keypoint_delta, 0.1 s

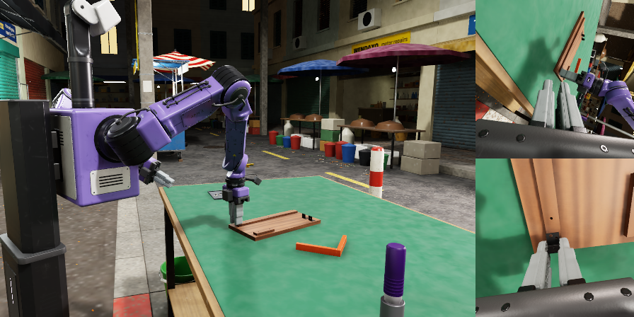R -7 407 1224, 2 100 1, 61 0 -79, 16. L -272 312 1402, 85 45 -27, 43 -89 -14, 10. Base. Camera 1203, 0 15 99, 100 0 0

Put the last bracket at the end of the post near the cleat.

R498502499510500486490500511 L500500500502496499499504501 B500500500
